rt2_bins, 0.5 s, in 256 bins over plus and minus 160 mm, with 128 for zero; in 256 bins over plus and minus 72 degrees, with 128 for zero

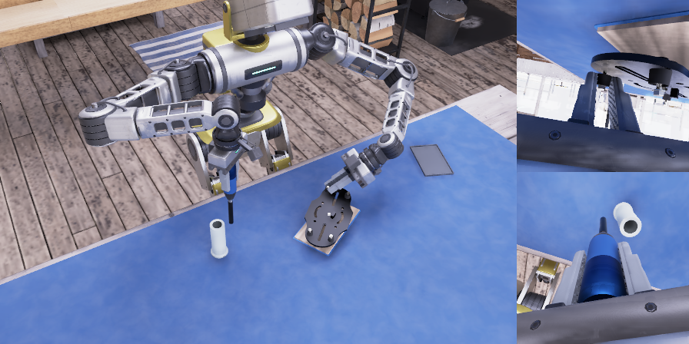R 347 -228 996, 0 0 -100, 57 -82 0, 34. L 344 99 820, -18 -81 -56, 98 -22 0, 14. Base. Camera 1171 -601 1854, -65 36 -68, 48 88 0

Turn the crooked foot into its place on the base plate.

0 128 128 128 128 128 128 254 127 128 124 128 128 128 255 128 128 128
